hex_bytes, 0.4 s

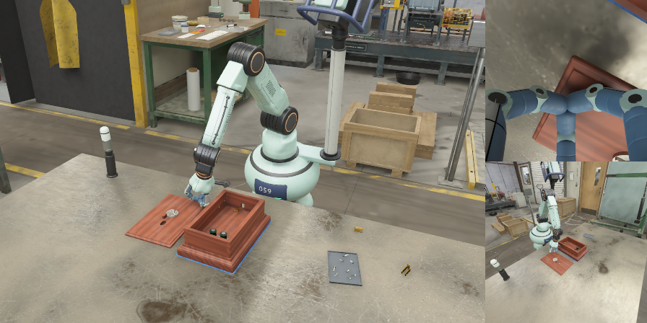R -152 889 1416, -17 94 30, -51 18 -84, 0, tips 0 -7 132, 7 4 133, -7 4 132. Base. Camera 907, 1 45 89, 100 -2 0

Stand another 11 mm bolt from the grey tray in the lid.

7DB7FB817800800800FFF800800800800800800800800800800800800
